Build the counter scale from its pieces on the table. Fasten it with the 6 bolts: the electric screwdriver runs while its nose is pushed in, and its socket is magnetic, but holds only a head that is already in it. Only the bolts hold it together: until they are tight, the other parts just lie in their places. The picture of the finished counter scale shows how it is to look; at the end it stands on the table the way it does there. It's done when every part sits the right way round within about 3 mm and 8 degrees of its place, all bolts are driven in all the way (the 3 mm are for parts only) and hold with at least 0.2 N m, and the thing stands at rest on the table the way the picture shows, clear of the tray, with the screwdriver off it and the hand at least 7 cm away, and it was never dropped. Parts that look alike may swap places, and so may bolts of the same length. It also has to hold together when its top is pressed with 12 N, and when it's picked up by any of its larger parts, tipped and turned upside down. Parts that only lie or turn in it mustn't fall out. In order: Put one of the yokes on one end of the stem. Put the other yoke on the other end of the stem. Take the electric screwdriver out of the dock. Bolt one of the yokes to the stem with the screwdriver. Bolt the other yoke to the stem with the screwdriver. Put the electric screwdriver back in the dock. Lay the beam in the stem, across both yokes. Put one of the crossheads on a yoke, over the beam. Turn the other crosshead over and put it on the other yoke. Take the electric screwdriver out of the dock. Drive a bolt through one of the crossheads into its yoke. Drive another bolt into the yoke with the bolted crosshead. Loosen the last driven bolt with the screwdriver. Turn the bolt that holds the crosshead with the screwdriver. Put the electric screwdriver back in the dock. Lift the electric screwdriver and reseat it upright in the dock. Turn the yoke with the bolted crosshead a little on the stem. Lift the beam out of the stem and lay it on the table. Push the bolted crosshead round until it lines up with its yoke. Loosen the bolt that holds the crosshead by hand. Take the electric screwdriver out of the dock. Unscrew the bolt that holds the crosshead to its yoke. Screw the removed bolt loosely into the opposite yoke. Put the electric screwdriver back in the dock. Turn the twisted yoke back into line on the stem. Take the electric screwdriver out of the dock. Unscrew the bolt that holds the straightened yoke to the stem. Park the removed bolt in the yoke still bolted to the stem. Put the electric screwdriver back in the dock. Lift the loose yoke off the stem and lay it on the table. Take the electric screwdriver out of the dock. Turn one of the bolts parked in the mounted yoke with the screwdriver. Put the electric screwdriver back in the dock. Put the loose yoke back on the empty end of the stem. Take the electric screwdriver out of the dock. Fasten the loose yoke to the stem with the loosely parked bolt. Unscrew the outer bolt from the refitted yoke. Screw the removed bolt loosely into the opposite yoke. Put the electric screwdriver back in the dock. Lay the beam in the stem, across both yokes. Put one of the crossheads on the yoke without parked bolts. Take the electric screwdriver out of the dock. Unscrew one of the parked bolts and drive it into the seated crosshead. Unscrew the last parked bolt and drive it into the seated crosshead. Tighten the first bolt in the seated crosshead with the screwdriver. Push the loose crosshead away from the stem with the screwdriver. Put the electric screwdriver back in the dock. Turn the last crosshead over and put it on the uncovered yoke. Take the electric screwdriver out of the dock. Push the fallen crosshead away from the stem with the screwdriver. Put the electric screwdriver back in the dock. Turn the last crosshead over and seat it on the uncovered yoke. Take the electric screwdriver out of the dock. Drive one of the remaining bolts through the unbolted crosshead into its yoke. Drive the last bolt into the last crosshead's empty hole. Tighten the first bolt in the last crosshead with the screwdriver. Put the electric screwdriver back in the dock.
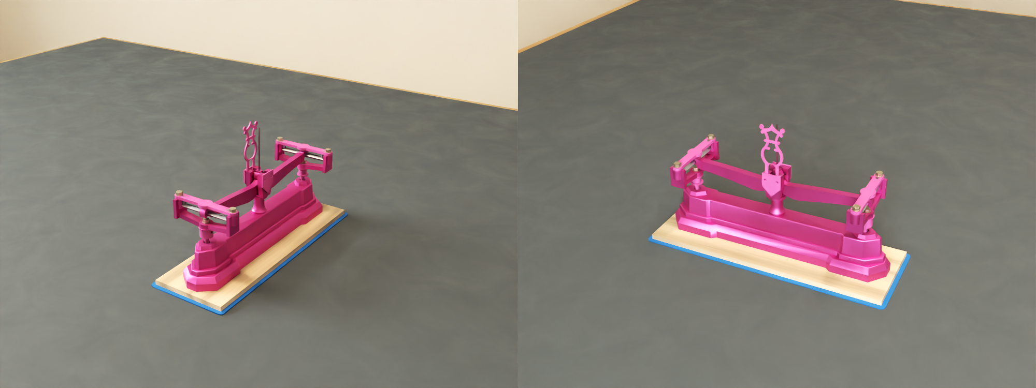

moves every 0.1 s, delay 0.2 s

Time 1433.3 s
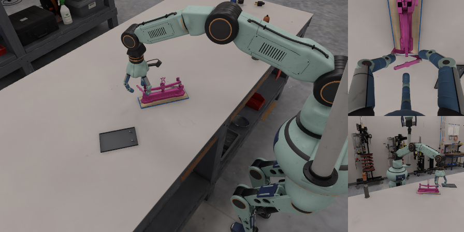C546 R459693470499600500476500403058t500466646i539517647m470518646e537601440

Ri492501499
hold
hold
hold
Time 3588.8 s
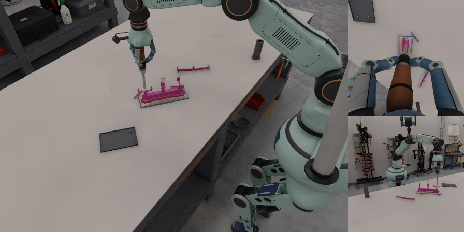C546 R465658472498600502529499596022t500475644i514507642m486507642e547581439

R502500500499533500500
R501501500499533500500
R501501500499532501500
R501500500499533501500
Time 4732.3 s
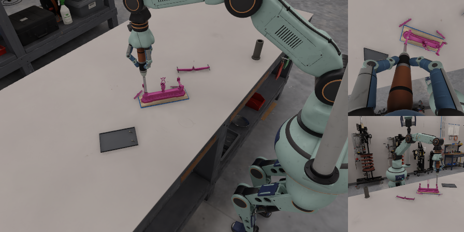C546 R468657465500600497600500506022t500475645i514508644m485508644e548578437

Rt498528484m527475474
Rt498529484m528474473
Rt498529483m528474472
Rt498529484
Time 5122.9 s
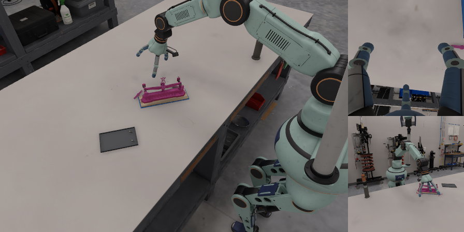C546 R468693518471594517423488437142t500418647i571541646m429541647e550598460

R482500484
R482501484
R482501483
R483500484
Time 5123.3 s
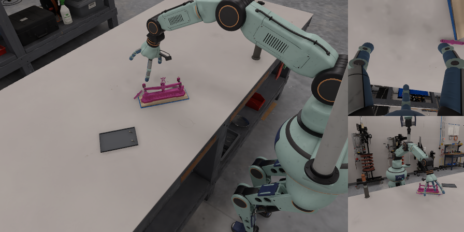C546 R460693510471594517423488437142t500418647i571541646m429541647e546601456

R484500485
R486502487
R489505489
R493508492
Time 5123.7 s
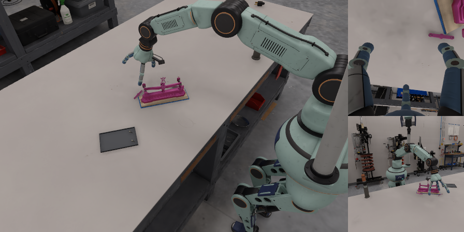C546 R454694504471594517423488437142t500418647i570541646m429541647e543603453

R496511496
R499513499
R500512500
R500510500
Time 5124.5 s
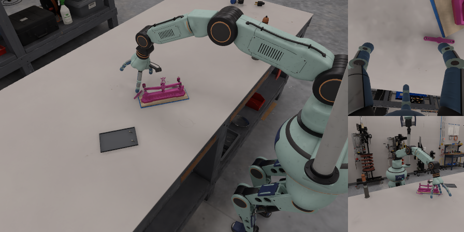C546 R451702501471594517423488437142t500418647i571541646m429541647e541610452

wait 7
R501501500
R501502500
R500503500
R500503500
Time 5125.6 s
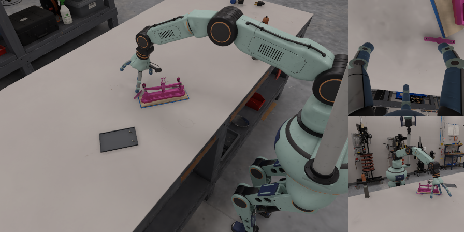C546 R452702501471594517423488437142t500418647i571541646m429541647e541610452

R500503500
R501503500
R500503500
R500503500
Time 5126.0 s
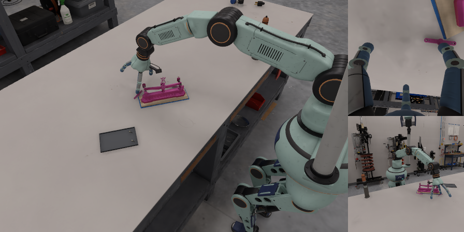C546 R452703501471594517423488437142t500418647i571541646m429541647e541611452

R500504500
R500500500i501500501
hold
hold
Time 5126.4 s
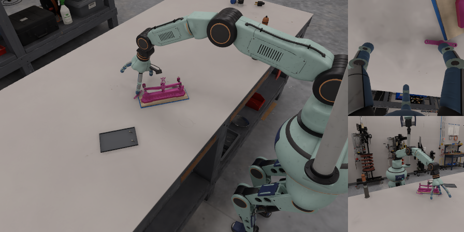C546 R452704501471594517424487437142t500418647i570541646m429541647e541612452

hold
hold
hold
hold
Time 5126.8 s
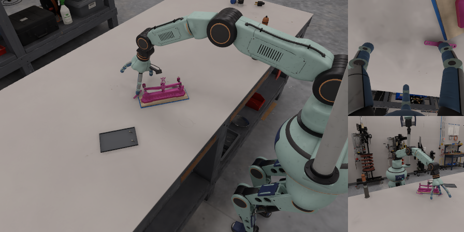C546 R452704501471594517423488437142t500418647i572541647m429541647e541611452

hold
hold
hold
hold
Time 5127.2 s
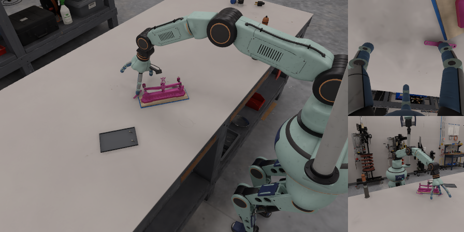C546 R452704501471594517423488437142t500418647i571541647m429541647e540611452

hold
hold
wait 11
R500501500
R500502500
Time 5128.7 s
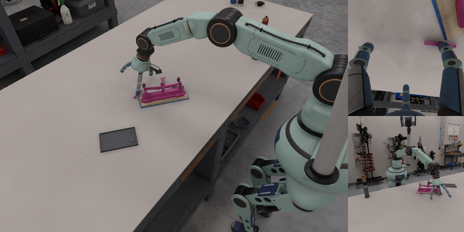C546 R452704501471594517423488437142t500418647i571541647m429541647e540611452

R500502500
R500502500
R501502501
R501502502
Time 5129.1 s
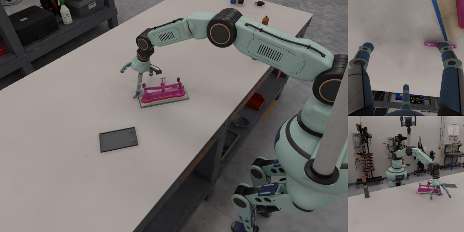C546 R452704501471594517423488437142t500418647i571541647m429541647e540612452

R502501504i499499500
R503501505501500500500
R503501506
R502501506
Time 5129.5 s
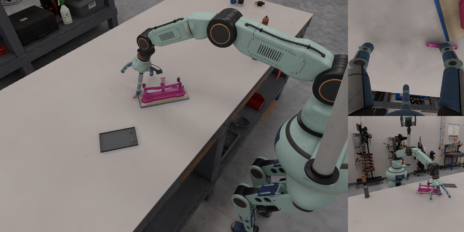C546 R452705503471594517424487437142t500418647i572543646m429541647e541612453

R502502505i498497501
R503502505
R503501506i497496501
R503501506i496495502
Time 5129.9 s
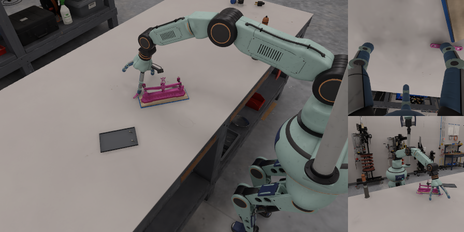C546 R454705505471594517423487437142t500418647i573543645m429541647e541612454

R502502506
R502501506
R502502505
R503502505i496496503
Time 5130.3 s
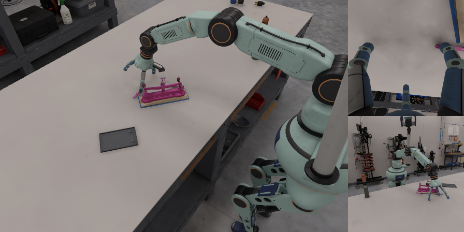C546 R455705507471594517424487437142t500418647i572542645m429541647e542613455

R503502506i495496503
R502501506i494495503
R501501505
R501500503i501501500
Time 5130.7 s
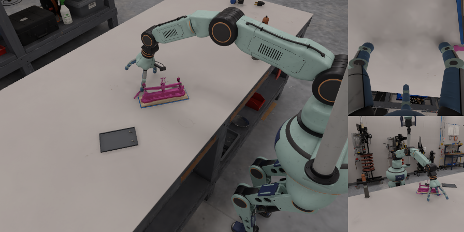C546 R456706509471594517424488437142t500418647i569539648m429541647e543613456

Ri503503499
hold
hold
hold
hold
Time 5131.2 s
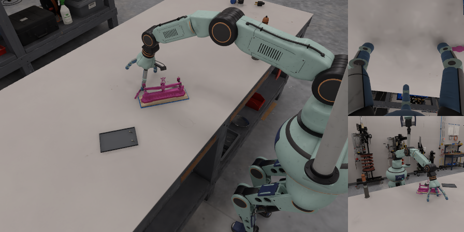C546 R456706510471594518424488437142t500418647i571541647m429541647e543613456

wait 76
R501500500
R501499501
R501498501
R502495501
R502492501
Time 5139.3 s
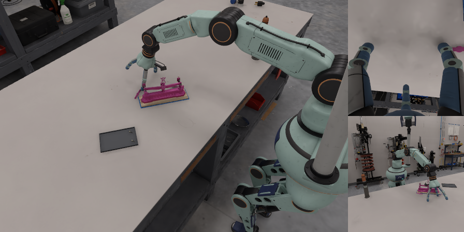C546 R457705510471594518424488437142t500418647i571541647m429541647e543612457

R501488501
R501485500
R501482500
R500482500
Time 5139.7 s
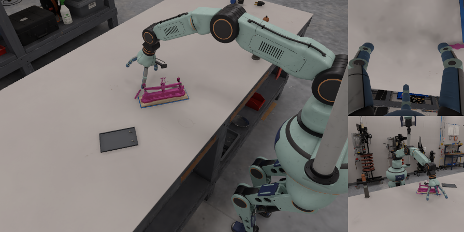C546 R457701511470594518424488437142t500418647i571541647m429541647e544608456

R500483501
R501485501
R501489500
R500492500
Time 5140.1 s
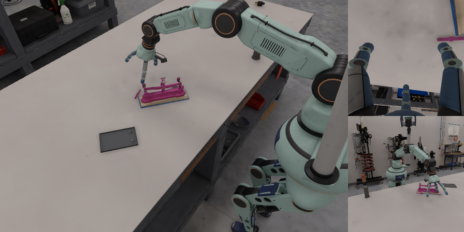C546 R457693511470594518424488437142t500418647i571541647m429541647e545604456

hold
hold
R500500500
hold
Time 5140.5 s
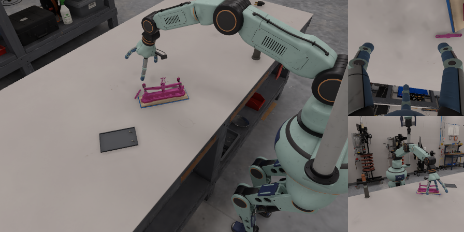C546 R458691511471594518424488437142t500418647i571541647m429541647e545603456

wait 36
R500499500t500505500i496498500m504498500
R500495500499504501500
R500490499498508502500t500510500i492496500m508495500
R499483497496514504500t500510499i491495499m509494499
R498476495493520506500t500509499i492495499m509495499
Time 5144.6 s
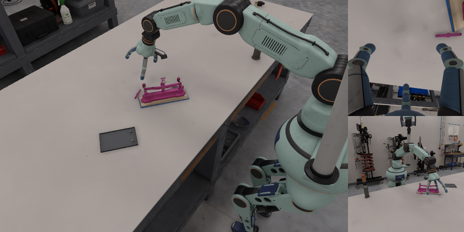C546 R458689511470594518421486440138t500423647i566538647m434539647e546601455

R497471491491525507500t500507500i492495500m509495500
R496470487490529507500t500506500i490494500m510494500
R495473484489530507500t500506500i490494500m511494500
R494479482488530507500t500506500i492495500m504498500
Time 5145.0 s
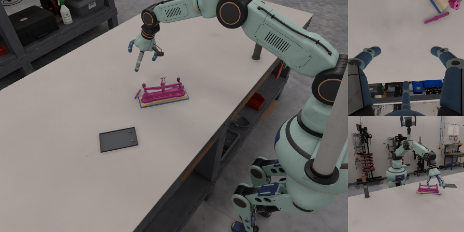C546 R456678508468593518408474471112t500435646i555532647m445532647e548592452

R493488480488530507500t500507500i496498500m504498500
R493496478487530506500t500508500i497499500
R492504478486530504500t500504500i490494499m512493499
R492511478486530503500t500516499i474485495m526484495
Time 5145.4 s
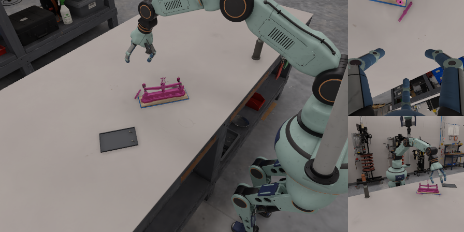C546 R454671501466593517408464514095t500442646i547527647m453528647e548588449

R492520480487530503500t500528495i464479487m536479487
R492528481487530502500t500498500i510506501m490506501
R493533484487531502500
R495535488488530501500
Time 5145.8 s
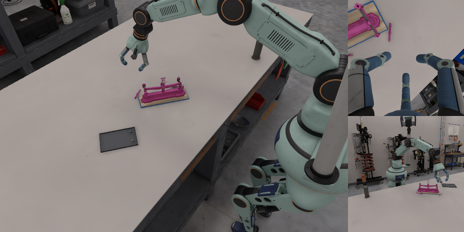C546 R451675491468594513428467561044t500461645i522513642m478513642e545590446

R497533492489527501500
R498530495491523501500
R499523497494517500500
R499514498497511500500
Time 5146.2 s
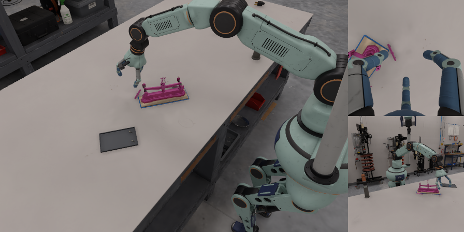C546 R449690485472596509463480591086t500449646i544526647m456525647e540600445

R499507499
R500502500499501500500
hold
hold
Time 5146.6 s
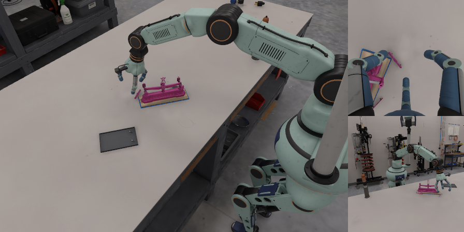C546 R448697484474596508480486597087t500448646i545526647m455526646e539606446

hold
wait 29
R500501500
R500504500
R500508500
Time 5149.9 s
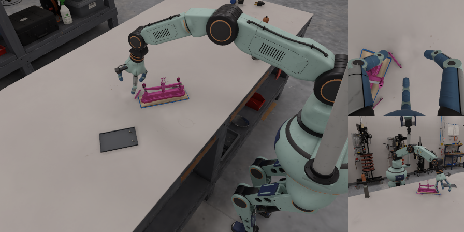C546 R448697484474596508480487597087t500448646i545526647m455526646e539606446

R500512500
R500514499
R501515499
R501514500
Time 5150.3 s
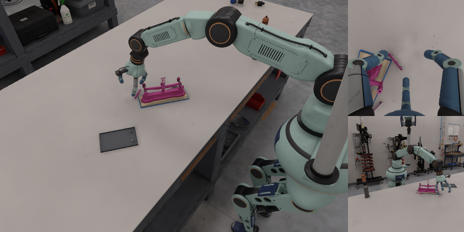C546 R448702484474596508480487597087t500448646i545526647m455526646e538609446

R500510500
R500508500
R500506500
R500504500
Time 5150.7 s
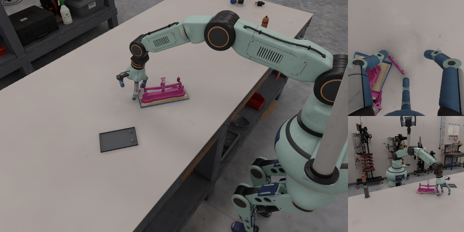C546 R448707484474596508480487597087t500448646i545526647m455526646e537612446

hold
hold
hold
hold
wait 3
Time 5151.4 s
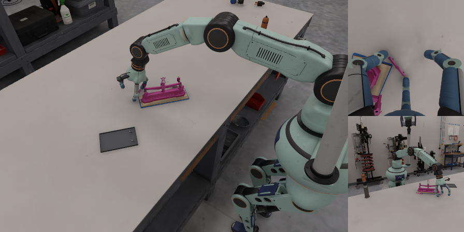C546 R448708484474596508480487597087t500448646i545526647m455526646e537612446

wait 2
R500501500
R500502500
R500503501
hold
R500500500
hold
Rm499500501
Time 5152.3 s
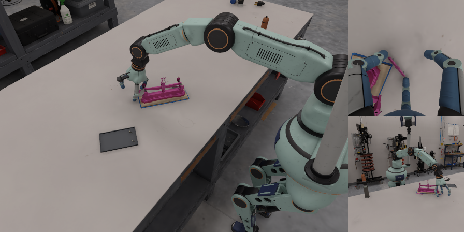C546 R449708484474596508480486597087t500448646i545526647m456526646e537613446

hold
hold
hold
hold
Rm498501500
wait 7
Rm498501499
hold
hold
Rm498500500
hold
hold
Rm499500501
hold
hold
hold
hold
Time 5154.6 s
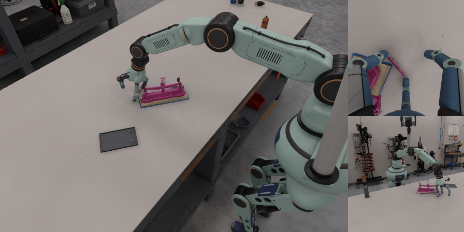C546 R449708484474596508480487597088t500448646i545526647m455526646e537612446

hold
hold
hold
hold
hold
Rm500499500
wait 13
Rm501499500
hold
hold
hold
hold
hold
hold
hold
hold
hold
Rt500502500i498499500m502499500
Rt500505500i494496500m507496500
Rt500505500
Rt500500501i500499500m501500500
Rt500500501i501500500m499500500
Rt500501500i501501500
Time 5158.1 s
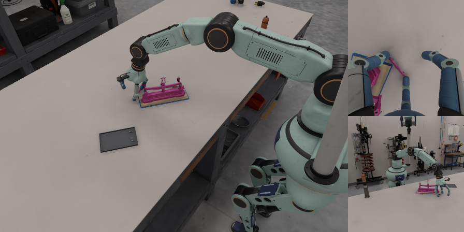C546 R449708484474596508480487597079t500452647i541523647m459524646e537613446

Ri498499500m502499500
Rt500505499i493496499m507496499
R499501500i493496499
Rt500505499i494497499m506496499
Rt500506500i496498500m506495500
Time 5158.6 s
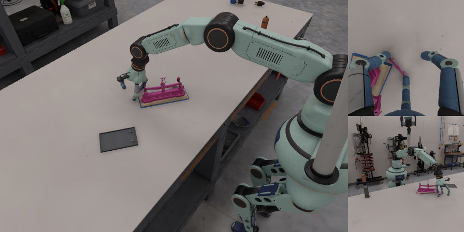C546 R449708484474596508480487597073t500454647i537521646m462523646e537613446

Ri497498500
hold
Rt500505499m505494499
Ri499500500
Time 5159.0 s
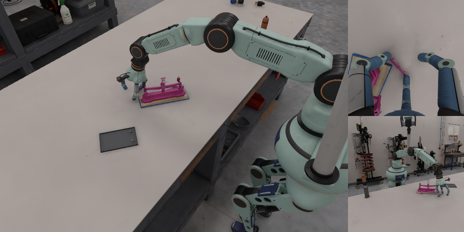C546 R448708484474596508480487597067t500456647i532518646m463523646e537613446

hold
R500502500
Rm503494500
Rm504497500
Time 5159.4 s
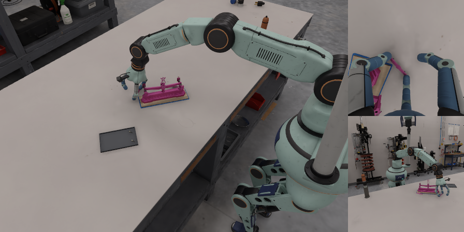C546 R448708484474596508480487597064t500457646i532518646m465521646e537613446

hold
hold
hold
hold
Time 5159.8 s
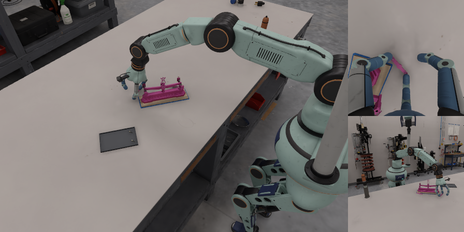C546 R448708484474596508480487597061t500459646i532518646m467520646e537613446

hold
hold
hold
hold
R500501500
